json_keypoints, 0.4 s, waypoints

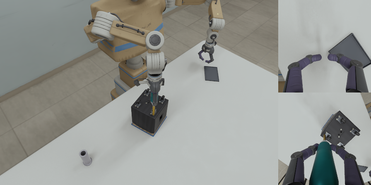R 478 -284 300, 2 1 -100, -77 64 -1, 25, tips 0 -22 146, 0 20 146. L 331 403 40, 0 1 -100, 100 0 0, 14, tips 0 16 130, 0 -15 131. Base. Camera 875 -719 1038, -49 43 -76, 67 74 -2
{"right": {"points": [475.4, -285.5, 420.2, 495.4, -298.3, 300.4, 460.8, -269.2, 300.0], "thumb": [0.0, -21.6, 145.9], "index": [0.0, 20.3, 145.9]}, "left": {"points": [330.5, 402.1, 160.0, 347.8, 402.7, 40.1, 313.4, 402.8, 40.0], "thumb": [0.0, 15.8, 129.7], "index": [0.0, -15.1, 130.6]}, "base": [0.0, 0.0, 0.000]}

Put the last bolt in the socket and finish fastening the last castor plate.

{"right": {"points": [475.7, -285.5, 413.9, 490.1, -293.6, 294.1, 466.7, -273.9, 293.9], "thumb": [0.0, 5.2, 133.6], "index": [0.0, -16.6, 124.9]}, "left": {"points": [330.4, 402.2, 160.1, 347.6, 402.8, 40.1, 313.4, 402.9, 40.0], "thumb": [0.0, 15.9, 129.6], "index": [0.0, -15.5, 130.5]}}
